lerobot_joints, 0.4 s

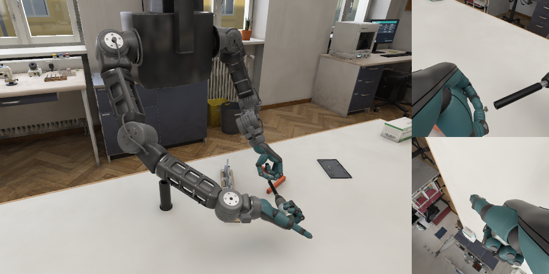R joints 38 6 -46 47 133 -31 64, 687 59 180, 39 78 50, 36 37 -86, 0, tips 65 95 80, 22 33 67, 5 31 61, -11 32 66. L joints 3 26 -38 117 -10 -76 111, 483 119 110, 36 -46 -81, -62 -77 16, 0, tips 18 -40 106, 19 -54 108, 6 -44 68, -10 -41 60. Torso joints 416. Base. Camera 997 -493 685, -74 49 -46, 55 84 1
{"right_j1.pos": 38.5, "right_j2.pos": 6.3, "right_j3.pos": -45.8, "right_j4.pos": 47.0, "right_j5.pos": 133.4, "right_j6.pos": -31.3, "right_j7.pos": 64.3, "right_grip.pos": 0, "right_thumb_x.pos": 65.0, "right_thumb_y.pos": 95.5, "right_thumb_z.pos": 79.6, "right_index_x.pos": 21.6, "right_index_y.pos": 33.5, "right_index_z.pos": 66.9, "right_middle_x.pos": 4.6, "right_middle_y.pos": 30.8, "right_middle_z.pos": 60.6, "right_ring_x.pos": -11.1, "right_ring_y.pos": 32.4, "right_ring_z.pos": 65.7, "left_j1.pos": 3.3, "left_j2.pos": 25.8, "left_j3.pos": -37.7, "left_j4.pos": 116.9, "left_j5.pos": -10.4, "left_j6.pos": -76.5, "left_j7.pos": 110.9, "left_grip.pos": 0, "left_thumb_x.pos": 17.6, "left_thumb_y.pos": -40.3, "left_thumb_z.pos": 105.7, "left_index_x.pos": 19.0, "left_index_y.pos": -53.5, "left_index_z.pos": 107.8, "left_middle_x.pos": 6.2, "left_middle_y.pos": -44.1, "left_middle_z.pos": 67.6, "left_ring_x.pos": -9.8, "left_ring_y.pos": -41.4, "left_ring_z.pos": 60.5, "t1.pos": 415.7, "forward.pos": 0.0, "left.pos": 0.0, "turn_left.pos": 0.0}

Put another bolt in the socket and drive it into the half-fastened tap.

{"right_j1.pos": 38.6, "right_j2.pos": 6.4, "right_j3.pos": -46.1, "right_j4.pos": 47.2, "right_j5.pos": 133.3, "right_j6.pos": -31.1, "right_j7.pos": 65.0, "right_grip.pos": 0, "right_thumb_x.pos": 63.1, "right_thumb_y.pos": 96.4, "right_thumb_z.pos": 79.7, "right_index_x.pos": 21.5, "right_index_y.pos": 36.0, "right_index_z.pos": 61.8, "right_middle_x.pos": 4.7, "right_middle_y.pos": 34.6, "right_middle_z.pos": 57.1, "right_ring_x.pos": -11.5, "right_ring_y.pos": 35.2, "right_ring_z.pos": 61.0, "left_j1.pos": 2.9, "left_j2.pos": 27.9, "left_j3.pos": -32.4, "left_j4.pos": 117.3, "left_j5.pos": 4.6, "left_j6.pos": -71.6, "left_j7.pos": 109.5, "left_grip.pos": 0, "left_thumb_x.pos": 17.6, "left_thumb_y.pos": -41.3, "left_thumb_z.pos": 105.0, "left_index_x.pos": 19.4, "left_index_y.pos": -51.5, "left_index_z.pos": 106.6, "left_middle_x.pos": 6.1, "left_middle_y.pos": -44.1, "left_middle_z.pos": 67.9, "left_ring_x.pos": -9.8, "left_ring_y.pos": -41.3, "left_ring_z.pos": 60.6, "t1.pos": 415.8, "forward.pos": 0.0, "left.pos": 0.0, "turn_left.pos": 0.0}
